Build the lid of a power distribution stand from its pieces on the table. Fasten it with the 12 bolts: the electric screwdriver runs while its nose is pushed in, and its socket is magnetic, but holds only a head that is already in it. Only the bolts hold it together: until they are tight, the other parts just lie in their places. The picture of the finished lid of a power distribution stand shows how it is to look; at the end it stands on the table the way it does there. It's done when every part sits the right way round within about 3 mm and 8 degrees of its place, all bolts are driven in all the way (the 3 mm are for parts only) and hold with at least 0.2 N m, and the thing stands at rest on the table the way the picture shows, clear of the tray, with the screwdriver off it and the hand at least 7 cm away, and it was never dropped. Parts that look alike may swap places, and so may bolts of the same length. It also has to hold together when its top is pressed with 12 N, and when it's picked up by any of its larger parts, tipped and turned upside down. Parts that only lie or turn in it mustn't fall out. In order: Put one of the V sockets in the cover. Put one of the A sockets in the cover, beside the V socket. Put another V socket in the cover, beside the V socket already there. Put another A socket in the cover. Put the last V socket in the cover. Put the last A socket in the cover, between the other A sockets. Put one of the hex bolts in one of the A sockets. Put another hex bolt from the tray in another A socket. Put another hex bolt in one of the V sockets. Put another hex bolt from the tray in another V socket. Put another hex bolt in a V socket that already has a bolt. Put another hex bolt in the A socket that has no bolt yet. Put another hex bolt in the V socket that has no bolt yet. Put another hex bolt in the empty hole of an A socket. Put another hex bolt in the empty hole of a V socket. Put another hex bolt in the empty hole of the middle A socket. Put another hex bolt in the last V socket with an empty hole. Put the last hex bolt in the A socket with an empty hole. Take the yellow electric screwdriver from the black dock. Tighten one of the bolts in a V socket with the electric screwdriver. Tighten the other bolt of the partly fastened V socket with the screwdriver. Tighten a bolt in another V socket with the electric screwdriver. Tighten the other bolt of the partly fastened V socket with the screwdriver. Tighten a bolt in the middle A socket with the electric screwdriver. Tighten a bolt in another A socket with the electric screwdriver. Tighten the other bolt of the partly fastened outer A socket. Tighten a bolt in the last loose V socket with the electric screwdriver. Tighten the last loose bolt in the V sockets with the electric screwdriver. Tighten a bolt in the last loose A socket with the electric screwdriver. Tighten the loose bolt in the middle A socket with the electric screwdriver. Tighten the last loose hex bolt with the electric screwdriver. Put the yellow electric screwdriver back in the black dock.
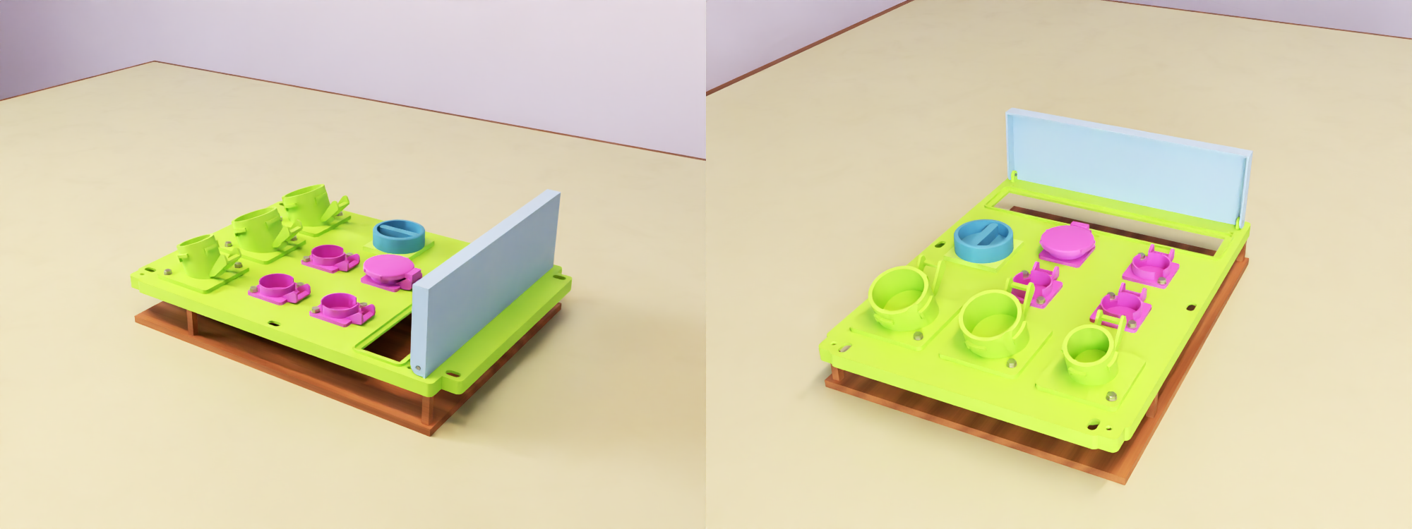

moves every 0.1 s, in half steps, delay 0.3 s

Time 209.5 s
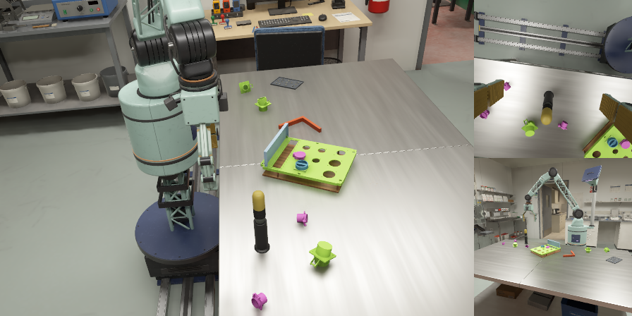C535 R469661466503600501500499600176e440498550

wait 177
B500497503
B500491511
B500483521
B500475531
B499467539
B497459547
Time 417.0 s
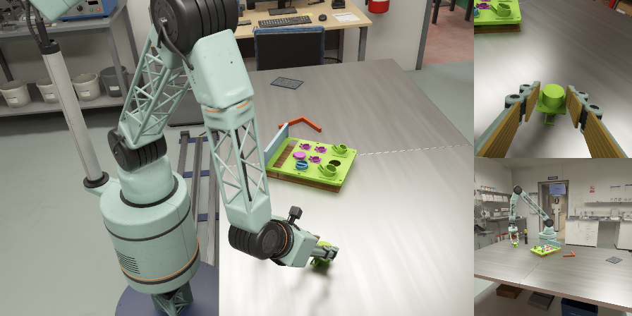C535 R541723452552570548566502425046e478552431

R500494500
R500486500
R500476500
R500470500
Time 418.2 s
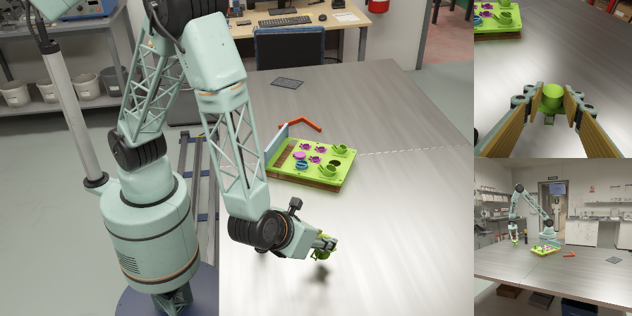C535 R542716452552570548566502425040e474546436

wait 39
R503492501498498501500
R505480502492496502500
R516468510485492505500
R533460517476490510500
R546464524471488514500
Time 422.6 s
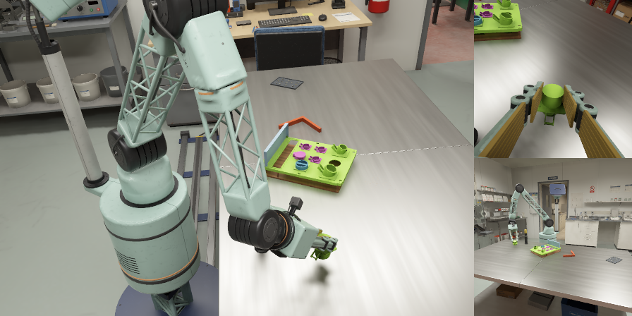C535 R542715452552571548567501426040e474546436

R552468528467486514500
R554476531466486512500
R551482535466486512500
R546488538468484512500
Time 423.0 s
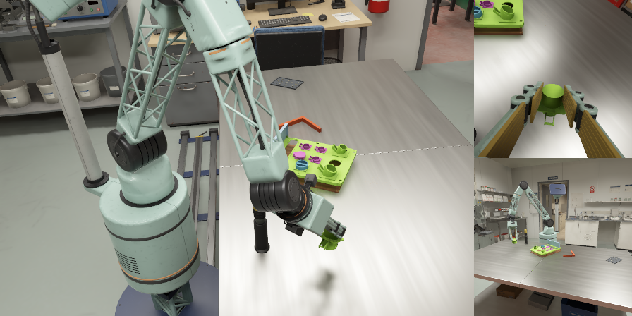C535 R549708456542582540573495432040e474536453

R543490537468484512500
R538492537468486512500
R537496533470488511500
R533500531471488510500
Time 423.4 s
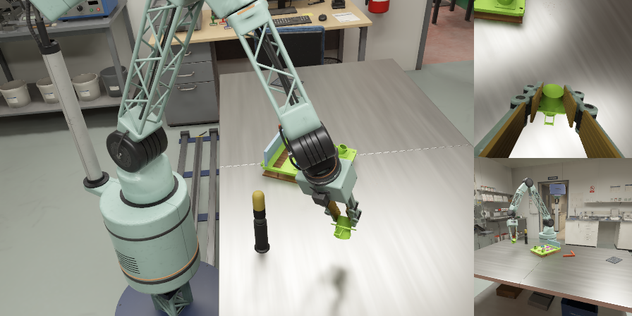C535 R559705463530593523581488443040e477530473

R529502530473488509500
R527502531475488508500
R524502530475488508500
R523506533474488511500
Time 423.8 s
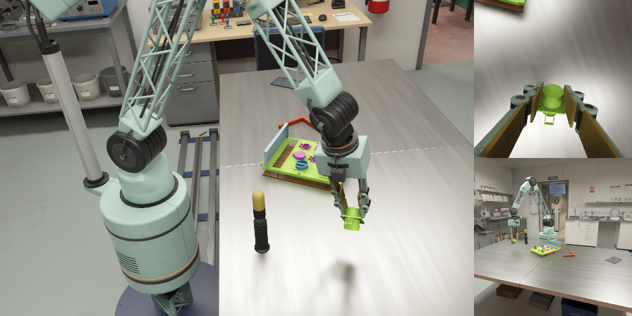C535 R566705470521598505587484454040e481528487

R525508537472488512500
R525510541470486511500
R524512544468486512500
R521514547466486512500
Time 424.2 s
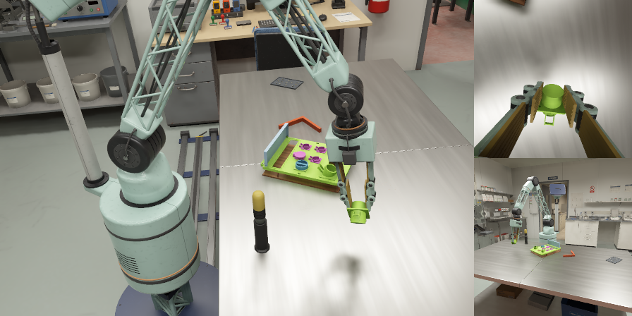C535 R571706477514598489592483465040e487529498

R518520549464484513500
R514524551464484513500
R511530550466484512500
R509538549466486512500
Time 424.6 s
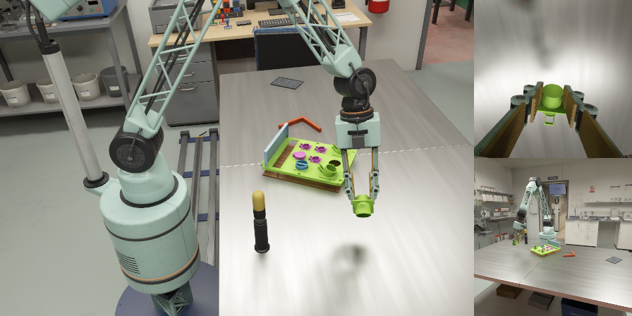C535 R576709486507595469597486479040e496533511

R500546549466486512500
R497552544470486511500
R495556531474486511500
R495554518482490509500
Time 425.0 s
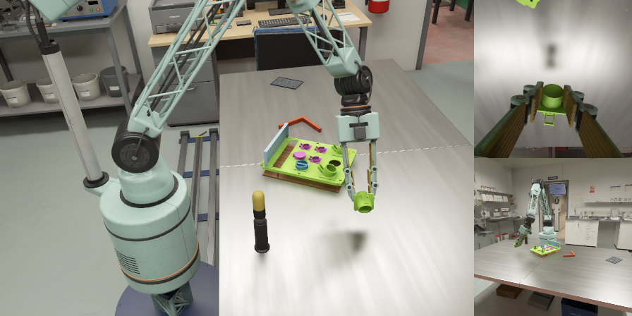C535 R578715496503585448599491492040e508542527

R499544507491496504500
R498530501
R499518498
R497512499
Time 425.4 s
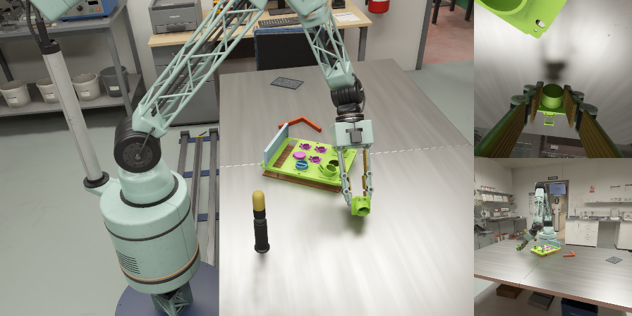C535 R577727502502575434600498501040e521555542

R499510498
R500508500
R500506500
R501504502
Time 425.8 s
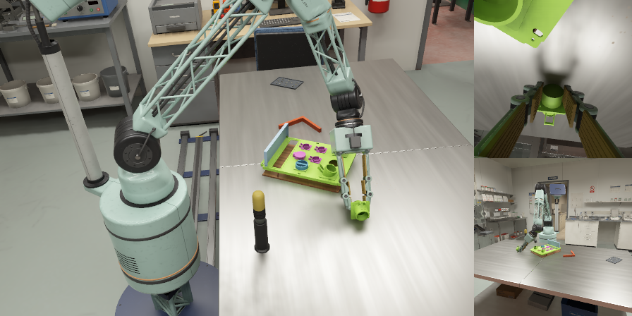C535 R577730501502575434600498501040e524559543

hold
hold
hold
hold
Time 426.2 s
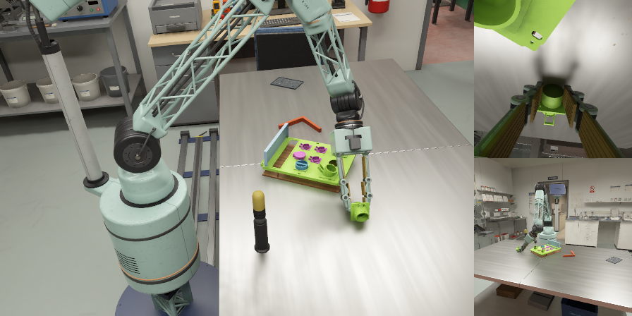C535 R577731501503575434600498501040e525560543

hold
hold
hold
hold
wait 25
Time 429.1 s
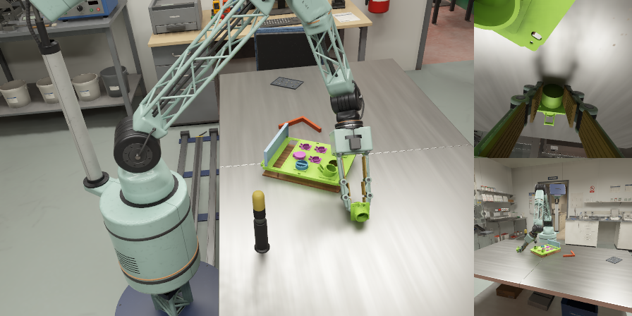C535 R577731501503575434600498501040e525560543

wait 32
R500502500500500500515
R500502500500500500513
hold
hold
R500498500
R499490503
R501482506
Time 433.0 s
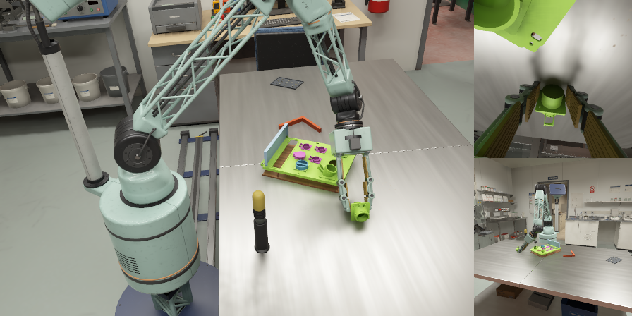C535 R577732501503575434600498501054e525560544

R499470512502500499500
R496460511506500499504
R487446504518500500500
R480440496530500503500
